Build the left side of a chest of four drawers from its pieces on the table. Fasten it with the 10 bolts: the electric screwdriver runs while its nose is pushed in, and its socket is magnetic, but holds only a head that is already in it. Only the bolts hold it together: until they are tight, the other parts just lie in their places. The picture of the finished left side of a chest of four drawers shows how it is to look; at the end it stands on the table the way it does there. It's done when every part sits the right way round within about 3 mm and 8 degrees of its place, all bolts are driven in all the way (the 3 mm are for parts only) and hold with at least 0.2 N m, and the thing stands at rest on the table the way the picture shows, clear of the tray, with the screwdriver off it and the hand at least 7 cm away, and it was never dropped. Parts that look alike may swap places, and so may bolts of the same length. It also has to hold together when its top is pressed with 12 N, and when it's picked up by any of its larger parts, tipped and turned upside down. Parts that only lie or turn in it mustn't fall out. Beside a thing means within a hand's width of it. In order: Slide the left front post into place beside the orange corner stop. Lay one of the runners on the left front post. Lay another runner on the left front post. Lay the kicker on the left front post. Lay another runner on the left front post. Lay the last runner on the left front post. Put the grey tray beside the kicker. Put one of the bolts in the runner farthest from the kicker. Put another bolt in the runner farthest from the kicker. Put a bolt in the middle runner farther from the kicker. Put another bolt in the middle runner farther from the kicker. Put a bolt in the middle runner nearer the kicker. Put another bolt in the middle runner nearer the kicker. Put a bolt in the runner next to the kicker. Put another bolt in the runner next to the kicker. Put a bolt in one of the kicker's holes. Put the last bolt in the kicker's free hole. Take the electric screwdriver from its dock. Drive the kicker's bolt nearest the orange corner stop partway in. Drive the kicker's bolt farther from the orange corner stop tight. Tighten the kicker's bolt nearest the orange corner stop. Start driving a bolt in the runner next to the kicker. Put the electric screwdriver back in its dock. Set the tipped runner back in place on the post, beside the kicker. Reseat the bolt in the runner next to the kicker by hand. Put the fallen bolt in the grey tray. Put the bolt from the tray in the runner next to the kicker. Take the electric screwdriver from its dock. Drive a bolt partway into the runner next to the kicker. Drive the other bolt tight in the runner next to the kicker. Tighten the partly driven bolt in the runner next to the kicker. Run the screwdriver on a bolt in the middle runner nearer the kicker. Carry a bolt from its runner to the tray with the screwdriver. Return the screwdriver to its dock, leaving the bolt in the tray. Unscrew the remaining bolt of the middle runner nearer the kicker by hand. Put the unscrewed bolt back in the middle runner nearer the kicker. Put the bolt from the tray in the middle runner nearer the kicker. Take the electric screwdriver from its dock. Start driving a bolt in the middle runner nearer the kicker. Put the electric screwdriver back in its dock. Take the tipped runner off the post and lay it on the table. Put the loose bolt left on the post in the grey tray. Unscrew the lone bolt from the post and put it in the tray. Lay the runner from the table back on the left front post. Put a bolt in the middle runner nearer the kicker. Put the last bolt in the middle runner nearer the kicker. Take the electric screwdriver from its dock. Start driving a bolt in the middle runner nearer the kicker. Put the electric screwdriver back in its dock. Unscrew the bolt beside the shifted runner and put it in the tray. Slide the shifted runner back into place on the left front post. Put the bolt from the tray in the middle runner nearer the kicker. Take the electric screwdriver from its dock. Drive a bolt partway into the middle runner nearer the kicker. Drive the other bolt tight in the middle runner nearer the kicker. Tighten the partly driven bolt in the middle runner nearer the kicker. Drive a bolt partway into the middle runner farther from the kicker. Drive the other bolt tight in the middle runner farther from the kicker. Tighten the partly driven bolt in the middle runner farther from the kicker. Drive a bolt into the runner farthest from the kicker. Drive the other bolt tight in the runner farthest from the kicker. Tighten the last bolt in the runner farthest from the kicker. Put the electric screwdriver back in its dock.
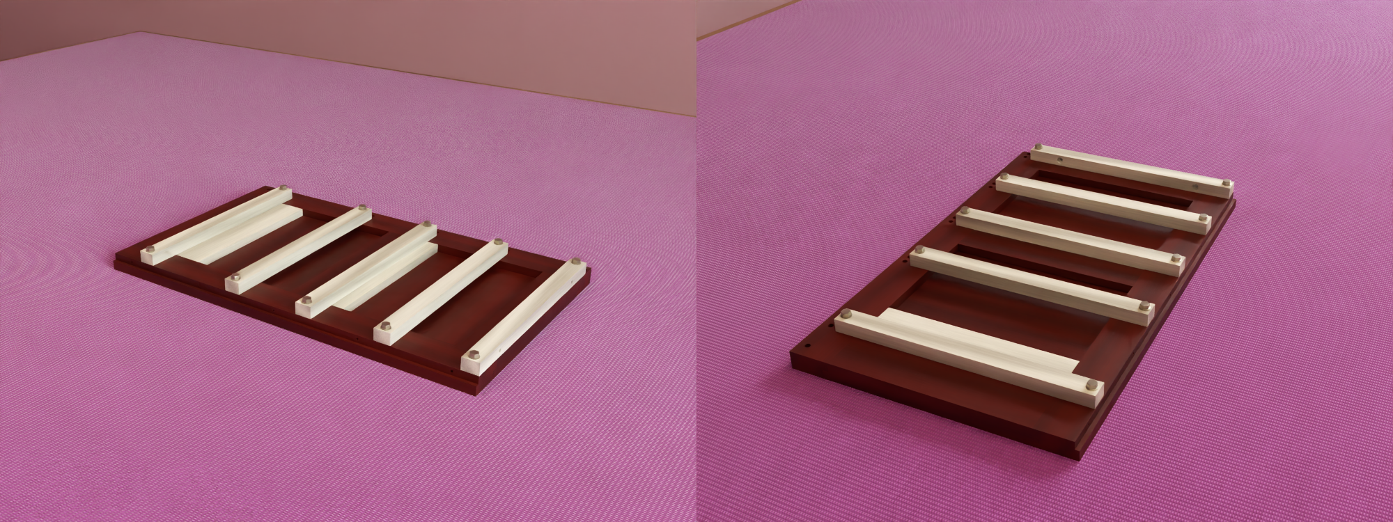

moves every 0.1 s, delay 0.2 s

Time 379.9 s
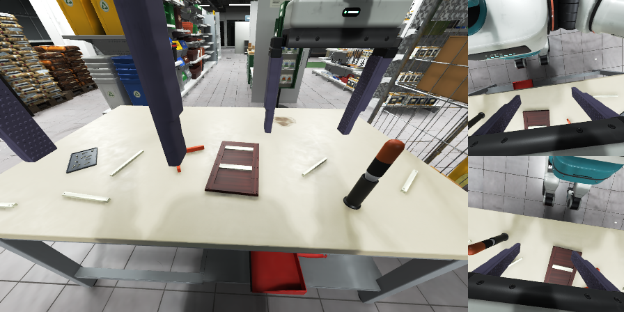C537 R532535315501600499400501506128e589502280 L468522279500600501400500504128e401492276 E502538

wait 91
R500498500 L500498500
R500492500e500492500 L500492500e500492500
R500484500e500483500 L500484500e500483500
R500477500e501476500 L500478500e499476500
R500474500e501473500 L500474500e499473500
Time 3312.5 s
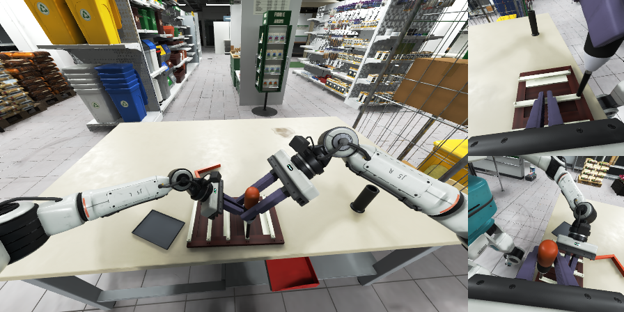C538 R505590308425564480475501597036e613568279 L512625331574568503506498400008e404567283 E496538

hold
hold
hold
hold
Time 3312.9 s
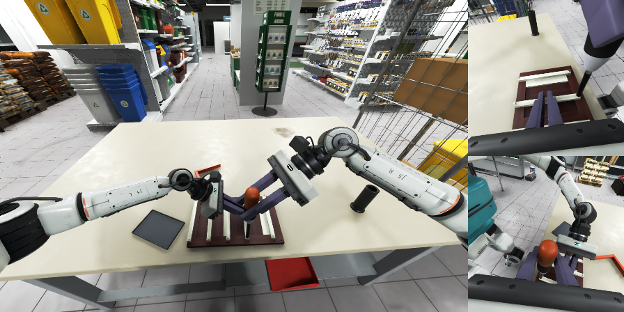C538 R505590308425564480475501597036e613568279 L512625331574568503505498400008e404567283 E496538

hold
hold
hold
hold
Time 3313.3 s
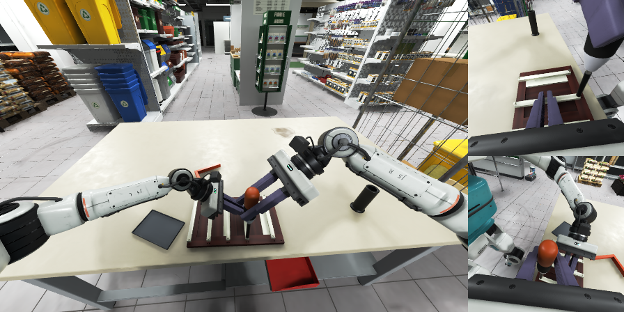C538 R505590308425564480475501597036e613568279 L512625331574568503506498400008e404567283 E496538

hold
hold
R500503500
R500501500
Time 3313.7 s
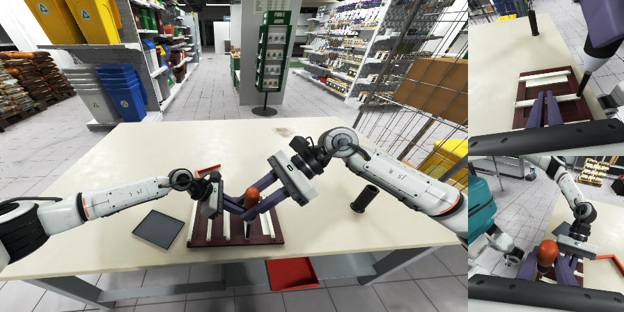C538 R505590308425564480475501597036e613568279 L512625331574568503505498400008e404567283 E496538

hold
R500501500
hold
hold
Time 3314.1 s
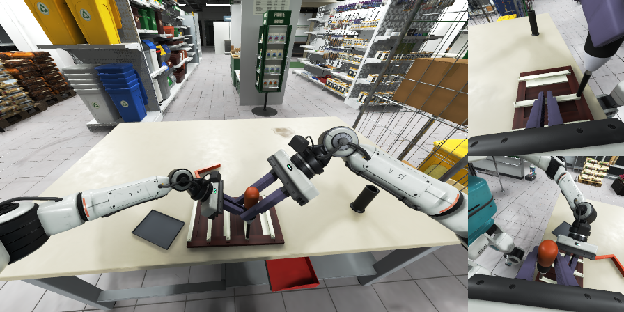C538 R505590308426564480475501597036e613568279 L512625331574568503505498400008e404567283 E496538

hold
hold
hold
hold
hold
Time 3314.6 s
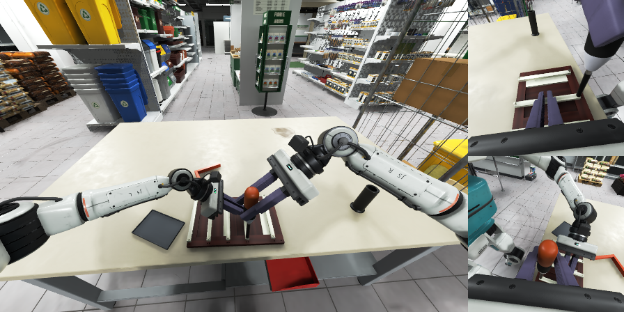C538 R505590308426564480475501597036e613568279 L512625331574568503505498400008e404567283 E496538

hold
hold
hold
hold
hold
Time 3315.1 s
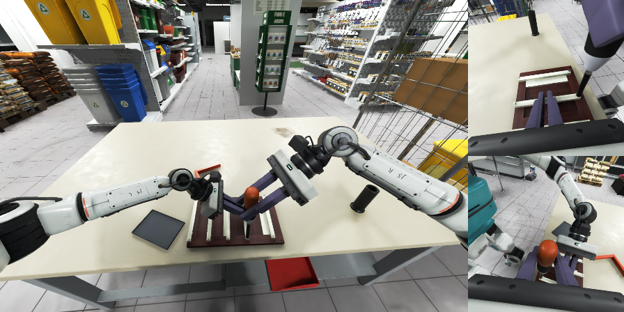C538 R505590308426564480475501597036e613568279 L512625331574568503506498400008e404567282 E496538

hold
hold
hold
hold
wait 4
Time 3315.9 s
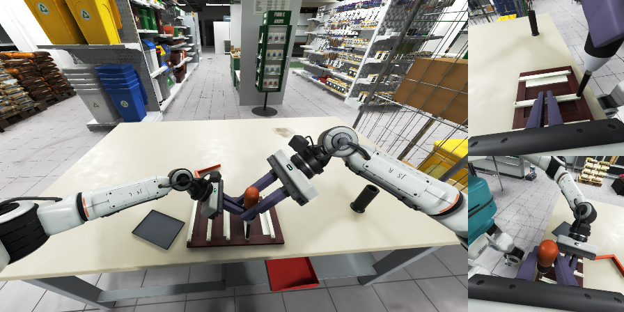C538 R505590308426564480475501597036e613568279 L512625331574568503505498400008e404567283 E496538

hold
hold
hold
hold
hold
